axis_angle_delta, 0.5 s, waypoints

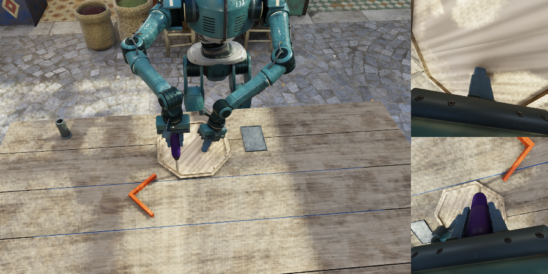R 604 -232 196, 1 0 -100, -1 -100 0, 34. L 498 -115 23, 17 -35 -92, -31 87 -38, 0. Base. Camera 1358 -194 1064, -66 6 -75, 9 100 0

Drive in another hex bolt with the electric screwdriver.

right position: 0.0 0.0 -1.2; rotation: -0.13 0.98 -0.12 0.8; gripper: 0.0
left position: 0.0 -0.1 -0.5; rotation: 0.97 -0.13 0.21 0.3
base: 0.0 0.0 0.0
